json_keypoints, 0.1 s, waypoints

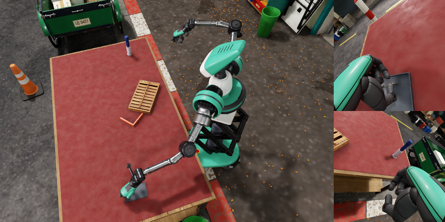R 540 -348 263, 0 0 -100, 97 26 0, 2, tips 18 34 106, 18 59 108, 6 43 74, -10 40 66, -21 39 59. L 318 853 19, 2 3 -100, -42 -91 -3, 4, tips 18 -34 106, 18 -61 108, 6 -43 74, -10 -41 66, -21 -39 60. Base. Camera -126 1098 1579, 27 -50 -83, -89 -45 -2
{"right": {"points": [539.8, -348.5, 383.2, 529.2, -351.3, 263.2, 550.5, -345.5, 263.2], "thumb": [17.6, 34.1, 106.4], "index": [18.2, 59.3, 107.6], "middle": [6.2, 43.1, 73.6], "ring": [-9.9, 40.2, 66.2], "little": [-21.5, 38.9, 59.2]}, "left": {"points": [315.5, 849.5, 138.9, 312.8, 842.2, 18.6, 322.8, 863.6, 19.4], "thumb": [17.7, -33.5, 106.3], "index": [18.4, -60.9, 107.8], "middle": [6.2, -43.3, 74.2], "ring": [-9.5, -40.6, 65.8], "little": [-21.3, -38.8, 59.8]}, "base": [0.0, 0.0, 0.000]}

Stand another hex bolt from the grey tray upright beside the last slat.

{"right": {"points": [540.0, -349.1, 382.9, 529.6, -351.8, 262.9, 550.7, -346.1, 262.9], "thumb": [17.7, 34.9, 106.1], "middle": [6.2, 43.1, 73.3], "ring": [-10.0, 40.5, 65.3], "little": [-21.4, 38.9, 58.8]}, "left": {"points": [319.9, 847.1, 122.1, 317.3, 839.7, 1.8, 327.6, 861.1, 2.6], "thumb": [17.8, -33.3, 106.3], "index": [18.4, -61.0, 107.8], "middle": [6.2, -43.3, 73.9], "ring": [-9.6, -40.6, 65.8], "little": [-21.1, -38.8, 59.9]}, "base": [0.1, -0.2, 0.000]}
